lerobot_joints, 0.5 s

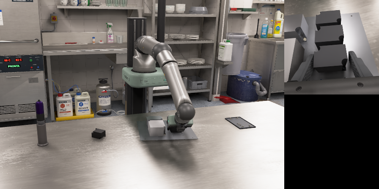R joints 7 83 8 49 1 98 10, 549 -4 27, -74 18 -65, 23 97 0, 66. Torso joints 580. Base. Camera 1755 -598 595, -91 31 -29, 32 95 2
{"j1.pos": 7.0, "j2.pos": 82.8, "j3.pos": 7.8, "j4.pos": 49.0, "j5.pos": 0.8, "j6.pos": 97.6, "j7.pos": 10.5, "grip.pos": 60, "t1.pos": 580.3, "forward.pos": 0.0, "left.pos": 0.0, "turn_left.pos": 0.0}

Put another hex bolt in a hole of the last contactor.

{"j1.pos": 7.0, "j2.pos": 81.8, "j3.pos": 7.9, "j4.pos": 48.8, "j5.pos": 0.9, "j6.pos": 98.6, "j7.pos": 10.6, "grip.pos": 60, "t1.pos": 580.4, "forward.pos": 0.0, "left.pos": -0.1, "turn_left.pos": 0.0}
